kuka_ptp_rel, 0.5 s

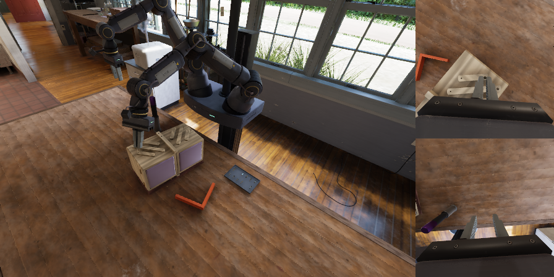R joints 20 18 3 86 -21 71 -11, 453 -400 291, 0 0 -100, 0 -100 0, 36. L joints -48 73 -63 64 31 54 27, 650 52 205, 33 15 -93, 42 -91 1, 6. Torso joints 536. Base. Camera 900 605 725, -59 -47 -65, -65 76 5

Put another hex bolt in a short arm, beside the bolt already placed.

L: PTP_REL {A1 0.16, A2 0.60, A3 0.24, A4 0.01, A5 0.09, A6 -0.63, A7 0.20}
L: GRIP(0.0)
